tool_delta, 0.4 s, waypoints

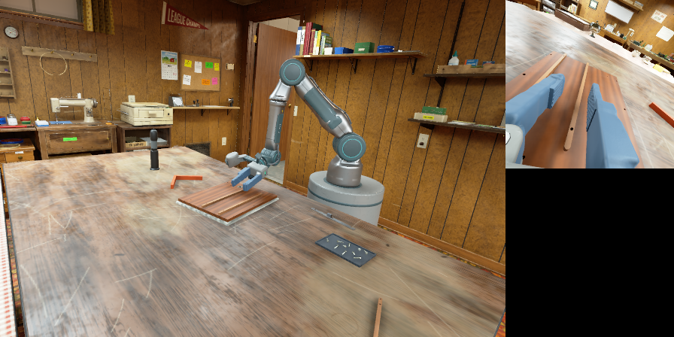R -44 386 1096, -60 29 -75, -80 -11 59, 42. Base. Camera 1213, 2 28 96, 100 -7 0

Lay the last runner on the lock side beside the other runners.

R495503481499501500501 B500500500
